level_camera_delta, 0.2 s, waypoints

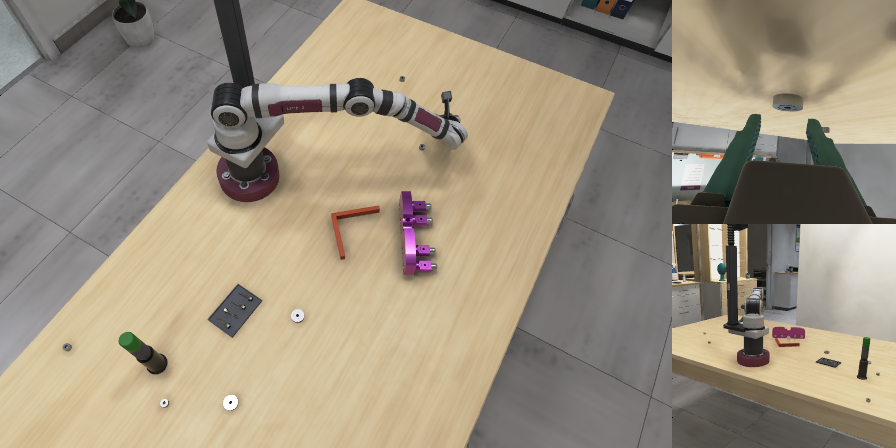R 302 1124 1024, 1 57 82, -100 0 1, 46. Camera 1158, 0 87 50, 100 0 0

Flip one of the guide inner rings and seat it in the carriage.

R498512501500500500500
